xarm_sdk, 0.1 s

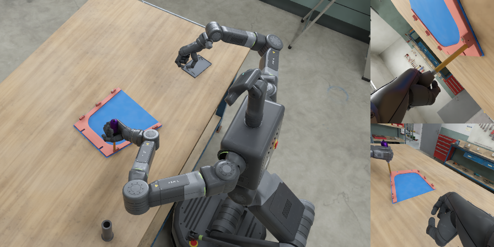R 451 -275 193, -13 32 -94, 93 36 0, 0, tips 17 36 106, 19 58 108, 6 43 74, -10 40 66, -21 39 60. L 597 226 154, 72 69 -10, -67 72 16, 0, tips 36 -63 103, 20 -36 70, 5 -35 71, -9 -30 66, -21 -29 65. Base. Camera 1 1030 1631, 17 -57 -80, -89 -44 12
right.set_servo_cartesian([451.3, -274.7, 192.9, -179.8, -20.3, 110.8])
right.set_gripper_position(0)
right.move_thumb(17.3, 35.8, 106.1)
right.move_index(18.5, 57.9, 107.8)
right.move_middle(6.2, 43.1, 74.1)
right.move_ring(-9.7, 40.4, 66.0)
right.move_little(-21.2, 39.1, 59.6)
left.set_servo_cartesian([596.9, 226.4, 154.0, 121.0, 79.2, 164.5])
left.set_gripper_position(0)
left.move_thumb(35.7, -63.0, 103.3)
left.move_index(19.5, -35.5, 70.4)
left.move_middle(5.4, -34.6, 70.8)
left.move_ring(-9.1, -30.1, 66.0)
left.move_little(-21.1, -28.8, 64.7)
base.move(0.0, 0.0, 0.0)

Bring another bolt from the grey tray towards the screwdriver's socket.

right.set_servo_cartesian([452.0, -274.4, 193.4, -179.8, -20.2, 110.8])
right.move_thumb(17.3, 35.9, 106.1)
right.move_index(17.7, 57.7, 108.1)
right.move_middle(6.2, 43.1, 74.2)
right.move_ring(-9.7, 40.4, 66.1)
right.move_little(-21.0, 39.1, 59.8)
left.set_servo_cartesian([597.0, 226.1, 155.0, 120.2, 78.8, 163.8])
left.move_thumb(34.3, -64.7, 101.9)
left.move_index(20.7, -43.7, 56.5)
left.move_middle(5.5, -43.8, 53.9)
left.move_ring(-10.7, -43.3, 52.4)
left.move_little(-21.3, -39.7, 47.6)
base.move(-0.2, 0.1, 0.0)
